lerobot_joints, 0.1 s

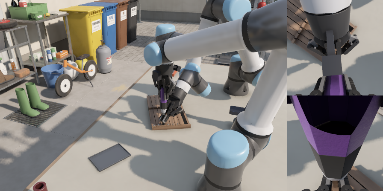R joints 41 32 131 209 69 -19, 352 123 828, 27 72 -64, 93 -36 0, 10. L joints 25 -10 122 112 90 88, 357 133 957, 0 0 -100, -89 46 0, 27. Camera 72 1046 1454, 34 -82 -47, -93 -38 -2
{"right_j1.pos": 40.6, "right_j2.pos": 32.1, "right_j3.pos": 130.6, "right_j4.pos": 209.4, "right_j5.pos": 68.6, "right_j6.pos": -18.9, "right_grip.pos": 12, "left_j1.pos": 25.0, "left_j2.pos": -10.2, "left_j3.pos": 121.8, "left_j4.pos": 111.8, "left_j5.pos": 89.9, "left_j6.pos": 87.8, "left_grip.pos": 32}

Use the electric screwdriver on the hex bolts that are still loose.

{"right_j1.pos": 40.7, "right_j2.pos": 32.1, "right_j3.pos": 130.6, "right_j4.pos": 209.4, "right_j5.pos": 68.9, "right_j6.pos": -19.0, "right_grip.pos": 0, "left_j1.pos": 25.0, "left_j2.pos": -10.1, "left_j3.pos": 121.9, "left_j4.pos": 112.0, "left_j5.pos": 89.9, "left_j6.pos": 87.9, "left_grip.pos": 20}
